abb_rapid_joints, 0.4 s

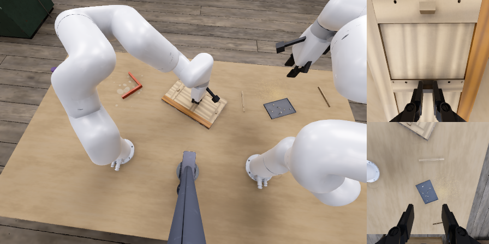R joints 137 32 -150 130 15 79 -110, 402 -359 300, 0 1 -100, 100 0 0, 50. L joints 45 17 3 129 -1 35 -70, 376 -15 48, 0 0 -100, -88 48 0, 17. Camera -100 7 785, 41 5 -91, 12 -99 0
T_ROB_R: MoveAbsJ [137.2,31.5,-150.5,130.0,15.4,78.6,-110.0], vmax, fine, tool0;
T_ROB_R: g_MoveTo 50.0;
T_ROB_L: MoveAbsJ [44.7,16.8,2.7,128.8,-1.2,34.6,-70.2], vmax, fine, tool0;
T_ROB_L: g_MoveTo 16.8;

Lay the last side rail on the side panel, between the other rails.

T_ROB_L: MoveAbsJ [44.7,16.8,2.6,128.9,-1.4,34.3,-70.1], vmax, fine, tool0;
T_ROB_L: g_MoveTo 31.0;
